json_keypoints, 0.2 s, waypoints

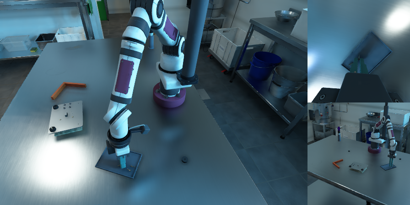R 267 339 22, 7 1 -100, 15 -99 0, 6. Camera 218 646 588, -15 -72 -68, -98 20 0
{"arm": {"points": [258.5, 337.9, 141.4, 265.4, 352.3, 21.8, 269.2, 326.4, 21.8]}}

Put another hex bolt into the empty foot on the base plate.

{"arm": {"points": [263.1, 334.0, 151.6, 268.6, 345.6, 31.8, 271.2, 325.8, 31.7]}}
